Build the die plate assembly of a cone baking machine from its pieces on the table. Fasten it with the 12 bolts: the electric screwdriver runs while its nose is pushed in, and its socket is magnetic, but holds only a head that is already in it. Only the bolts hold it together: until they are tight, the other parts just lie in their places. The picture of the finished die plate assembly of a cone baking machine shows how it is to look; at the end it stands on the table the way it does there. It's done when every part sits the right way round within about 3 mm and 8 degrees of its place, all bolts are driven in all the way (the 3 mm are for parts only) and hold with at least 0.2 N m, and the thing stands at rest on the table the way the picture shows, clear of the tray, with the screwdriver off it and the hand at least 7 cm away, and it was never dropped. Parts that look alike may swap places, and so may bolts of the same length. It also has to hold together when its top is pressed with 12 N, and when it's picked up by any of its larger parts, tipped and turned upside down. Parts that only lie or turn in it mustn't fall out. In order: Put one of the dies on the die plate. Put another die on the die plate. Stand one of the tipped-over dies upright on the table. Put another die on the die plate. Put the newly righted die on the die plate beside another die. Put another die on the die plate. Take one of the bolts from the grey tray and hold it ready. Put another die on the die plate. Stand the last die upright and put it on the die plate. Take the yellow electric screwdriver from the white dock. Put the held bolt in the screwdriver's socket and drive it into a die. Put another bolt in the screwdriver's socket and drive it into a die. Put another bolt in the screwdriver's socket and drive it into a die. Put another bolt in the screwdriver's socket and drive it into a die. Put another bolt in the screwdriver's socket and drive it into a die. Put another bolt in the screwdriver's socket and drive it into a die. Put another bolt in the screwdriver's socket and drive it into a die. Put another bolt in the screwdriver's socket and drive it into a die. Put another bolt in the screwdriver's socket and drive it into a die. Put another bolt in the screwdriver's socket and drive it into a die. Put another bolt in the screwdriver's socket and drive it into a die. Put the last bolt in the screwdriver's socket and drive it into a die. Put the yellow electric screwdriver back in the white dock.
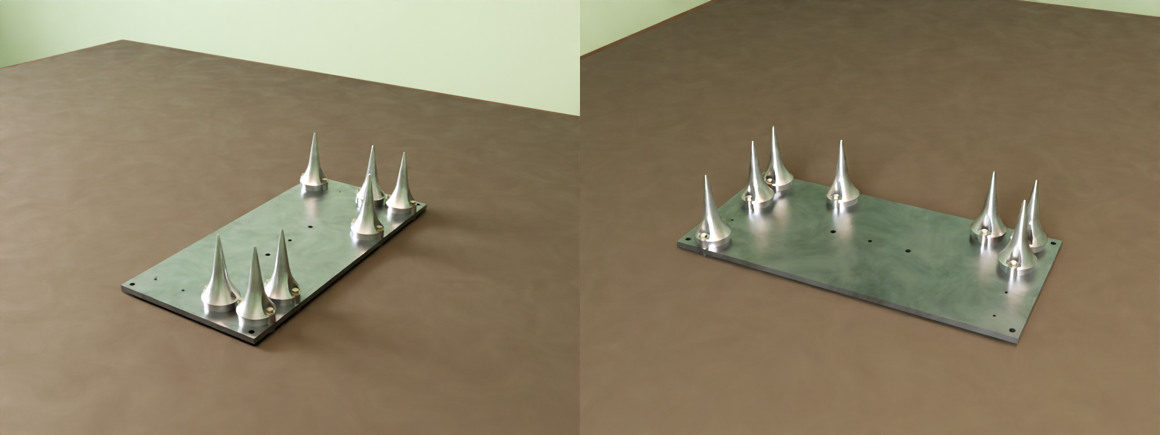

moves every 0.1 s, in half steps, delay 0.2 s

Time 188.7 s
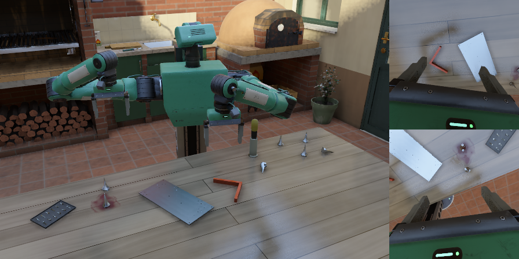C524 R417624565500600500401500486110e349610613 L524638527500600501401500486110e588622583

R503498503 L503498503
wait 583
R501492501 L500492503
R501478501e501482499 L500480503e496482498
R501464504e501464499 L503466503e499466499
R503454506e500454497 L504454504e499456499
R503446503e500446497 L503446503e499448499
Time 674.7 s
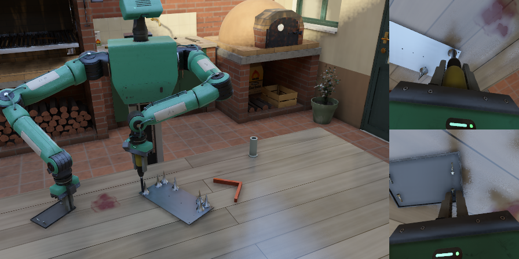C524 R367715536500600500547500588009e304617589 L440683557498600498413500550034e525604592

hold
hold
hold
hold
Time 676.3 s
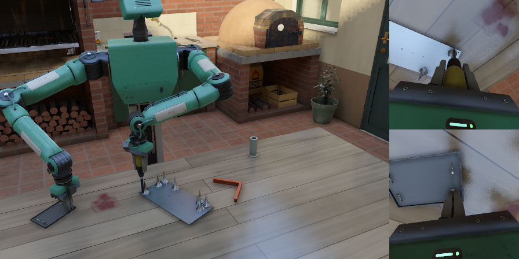C524 R368715536500600500547500588002e304617589 L441683557498600497413500550034e525604592

hold
hold
hold
hold
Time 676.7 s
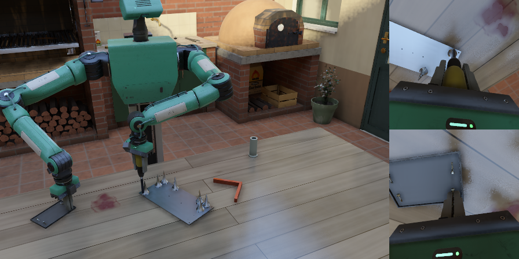C524 R368715536500600500547500588002e304617589 L441683557498600497413500550034e525604592

R503484503 L503508503
R508464503 L503510503
R521460502502512496500
R534470501506530492500e509492489
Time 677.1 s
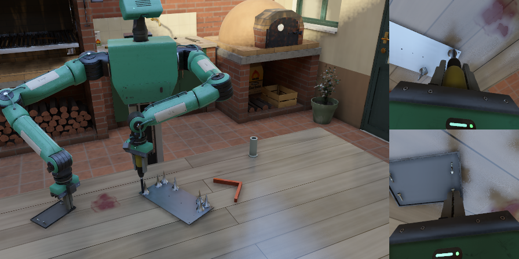C524 R368713536500600500547500588002e304616589 L441684557498600498413500550034e525604592

R537480501510546488500
R535484500512556486500
R537484501513560485500
R540484502512560483500 L501508504
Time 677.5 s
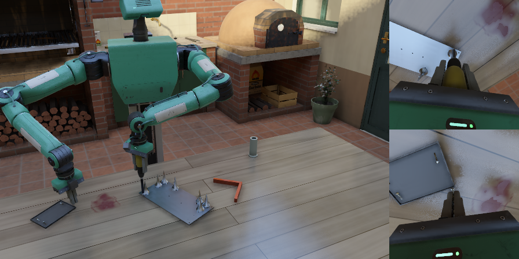C524 R375707536508600505568491573002e304614588 L441684557498600498413499550034e525605592

R542484502510562485500
R545484499510562485500
R547486498512560483500
R545488499512560483500e504504496
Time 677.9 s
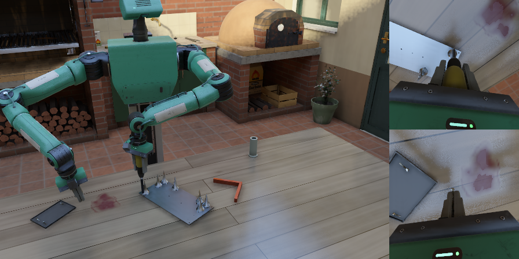C524 R383704536522597506592477533002e304616588 L441684557498600497413500550034e525605592

R547486498513562485500
R545484496513560485500
R544486500520556484500
R544486500529554484500 L501508504
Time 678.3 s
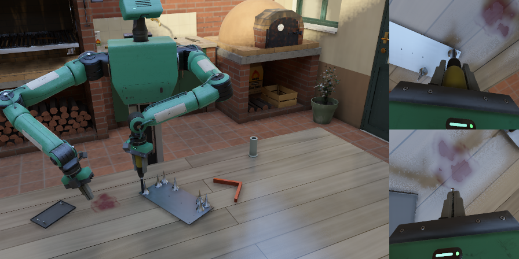C524 R393701535536593502593465485002e305617588 L440684557498600497413500550034e525605592

R544486500533552486500
R545486502535552484500
R545486502535552484500 L503508503
R545486502535552484500
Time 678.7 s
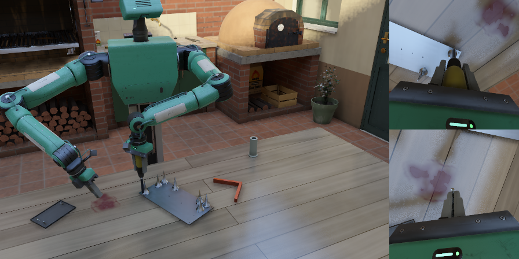C524 R403699535548588505573463442002e307620587 L440684557498600497413500550034e525605592

R544484500535552484500
R545484499535552484500
R544484497535550484500
R544486497533550486500e510504493
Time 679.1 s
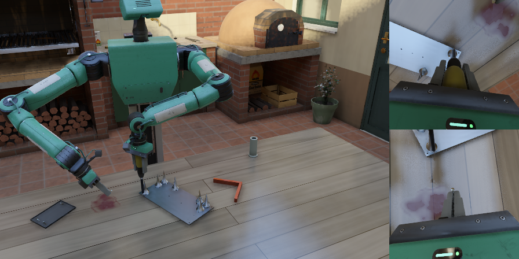C524 R414695534562578505534479408002e310623586 L440684557498600497413500550034e525605592

R535488497527542488500
R527488497520532489500
R517492501513518493500
R507496502
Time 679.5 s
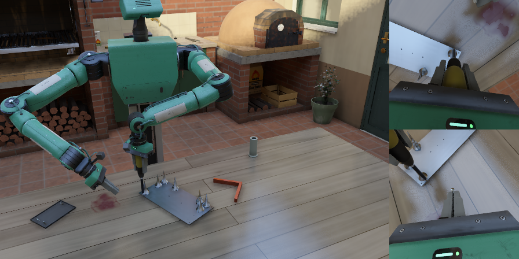C524 R421693533570571500502498400002e311624585 L440684557498600497413500550034e525605592

R501498501500502500500
hold
R501498501
hold
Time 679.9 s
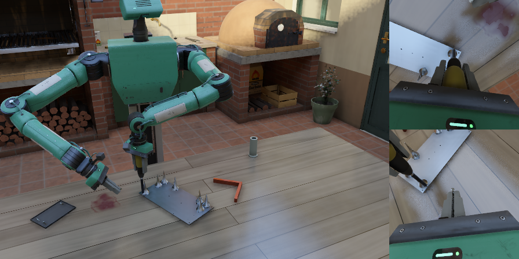C524 R422693533571570499499500400002e311624584 L440684557498600497413500550034e525605592

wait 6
L503496503
L503474503
L503452503
L503426500
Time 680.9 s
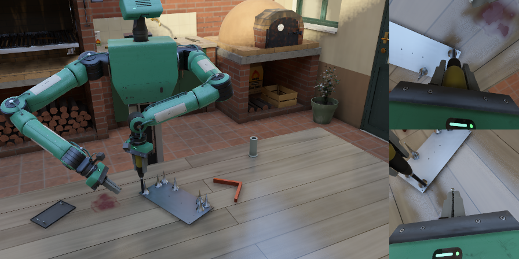C524 R422693533571570499499500400002e311624584 L440683557498600497413500550034e525604592

L504424496498504507500
L508438488498508521500
L512458475499510534500
L515474467498514542500e563534529
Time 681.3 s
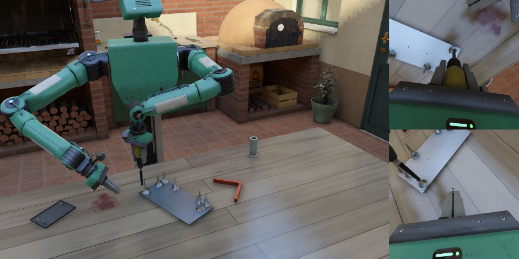C524 R422693533571570499499500400002e311624585 L441669556494600497415497552034e531599594

L517482465497516547500
L517482465494514546500
L515480467493512545500
L513482469493512545500
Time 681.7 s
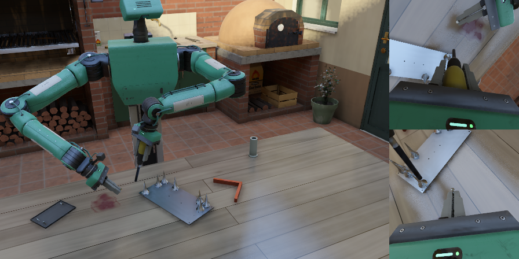C524 R422693533571571499499500400002e311624584 L444664549466594498424474560034e541605599

L507492475494510535500e516550523
L496508484497504517500
L490512493
hold
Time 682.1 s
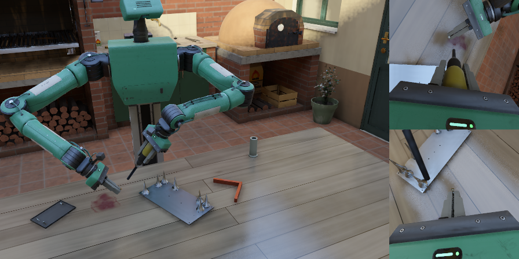C524 R422693533571571499499500400002e311624585 L446661542438579499441455567034e549617606

L500498503
hold
hold
hold
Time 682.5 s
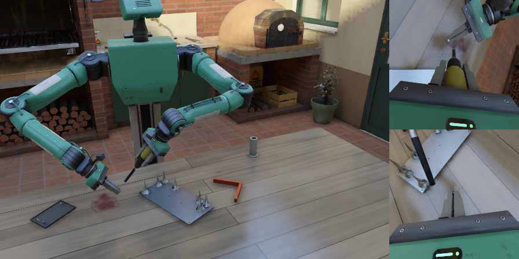C524 R422693533571570499499500400002e311624585 L444663541437578498442455568034e548619605

hold
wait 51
L502498496504494502500
L498500480514482501500
L497502470523472501500
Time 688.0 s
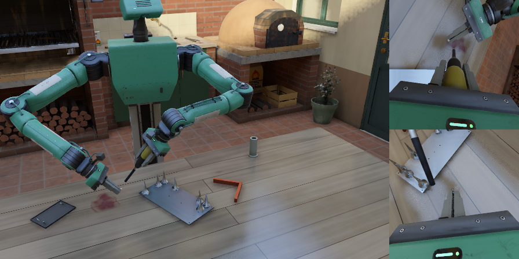C524 R422693533571570499499500400002e311624585 L444663541437578498442455568034e548619605

L497502467525468501500
L497504473520472501500
L495504486508486500500
L497504494503494500500
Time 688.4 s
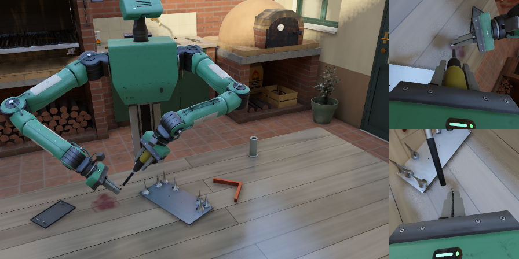C524 R422693533571571499499500400002e311624585 L444664535437578498431446548034e543619603

hold
hold
hold
hold
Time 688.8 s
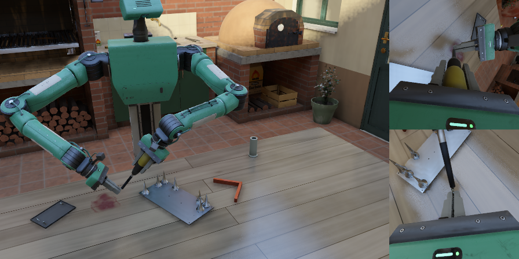C524 R422693533571570499499500400002e311624585 L443666532437578497428444540034e541619602

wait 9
L501498504
L498498504
L496500504
L496500504
L498500504
L500500503
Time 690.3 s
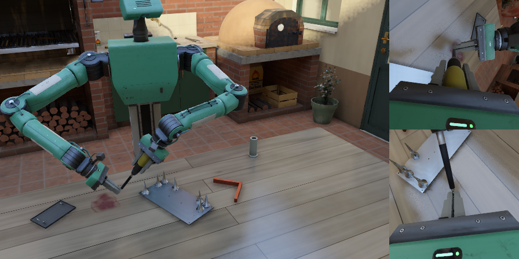C524 R422693533571570499499500400002e311624585 L442666532437578498428444540034e541619602

L500498503501498501500
L500498503507492502500e494494497
L500498503506494500500
L501498504492510500500
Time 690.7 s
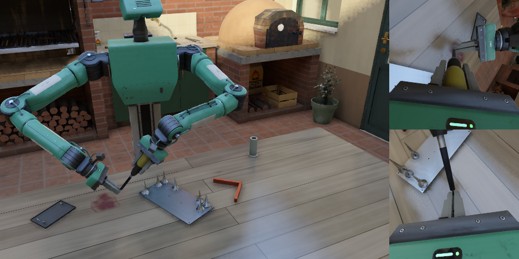C524 R422693533571571499499500400002e311624585 L442667532437578497428443539034e541620602

L501498504486518499500
L503494503496506501500
L503494503506494500500
hold
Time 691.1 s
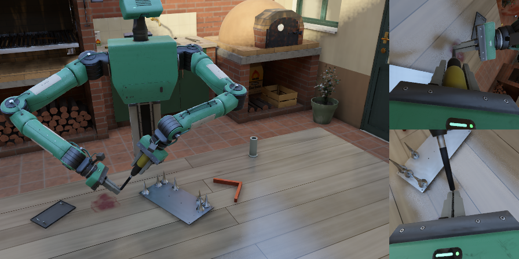C524 R422693533571571499499500400002e311624585 L442667532437578497429445544034e541619602

hold
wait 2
L503496503501500501500
hold
hold
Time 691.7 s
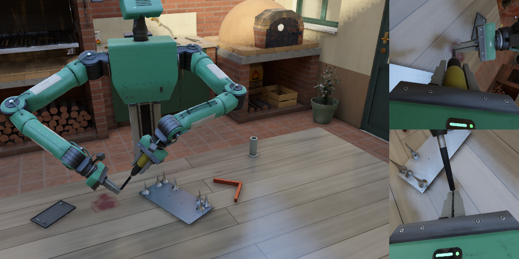C524 R422693533571570499499500400002e311624585 L442667532438578498428444541034e541619602

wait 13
R500498503500500500514
R500498503500500500512
hold
R503498503
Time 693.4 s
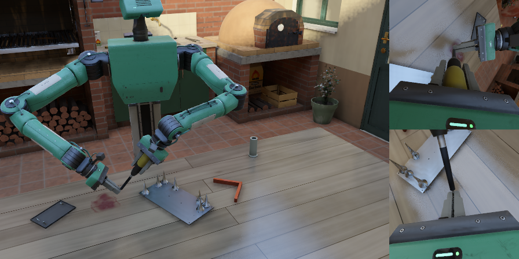C524 R422693533571570499499500400005e311624585 L442667532437578498428443540034e541619602

L501496504
hold
L503496503
R499494501 L503494503
R494490503 L507490505
R493488504 L515478510
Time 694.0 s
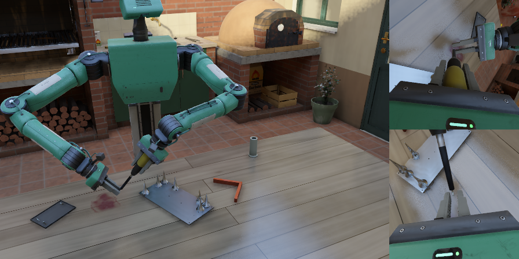C524 R422693533571570499499500400014e311624585 L442667533437578498428443540034e541619602

R490486504 L520470519499500496500
R475486499 L518480538499500479500
R458490493496496501500 L511494556500500462500
R454498491487480507500 L502502569500500453500e488432481
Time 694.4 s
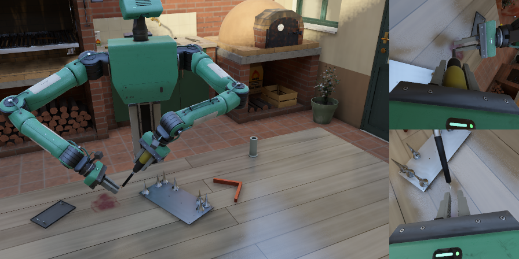C524 R420691533571570499499501400014e310623586 L444663534438579498427444541034e544616603

R456506491475464512500 L498506578502500452500
R459510491468452516500 L503508579502498452500
R458510490464448517500 L506508577500498453500e460442477
R452510487464446517500 L505516564499500460500
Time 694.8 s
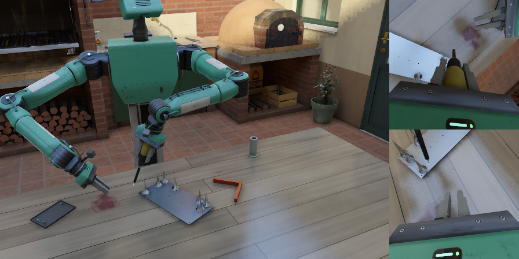C524 R411691531568574502513491401014e306621588 L445664548467594498413471540034e542603600

R445514485464446520503 L499528550500500470500
R445516485464446520500 L499544528501500483500
R445512482464446517495 L500546508
R447514484464446517500 L499540501
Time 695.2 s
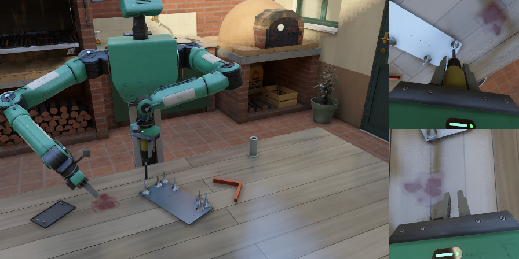C524 R400694528555583506554471421017e307619587 L446668562496600497408498540034e534594595

R447514484465448518500 L497528503
R444512484470444517500 L500510503
R443512485478440518500 L501500504
R444512484484438518500
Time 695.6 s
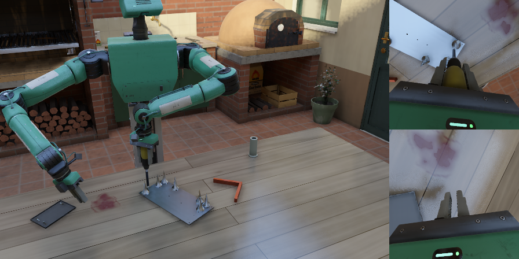C524 R388698524541591502583463459012e305617588 L446678562499600497408500540034e531599594

R447512484487438518500
R445512482487436518500
R444512484487436518500
R447514484487436518500
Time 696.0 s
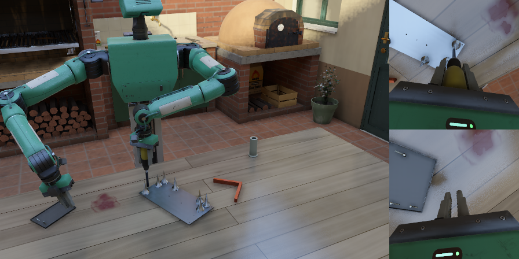C524 R375701520527596506596472507012e306617587 L446678562499600497408500540034e532600594

R451514485487436518500
R457512486487436518500
R460512486488440517500
R461516487491456514500
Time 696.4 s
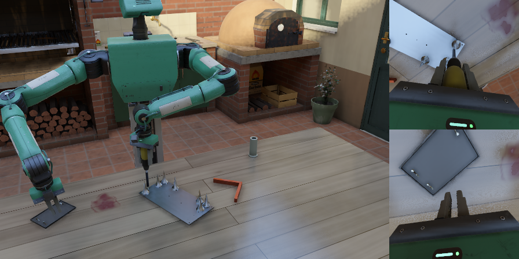C524 R363705516511599505583488554012e308616586 L446678563499600497408500540034e532600594

R462522489494474508500
R478526493497488503500
R494526500
R503516503
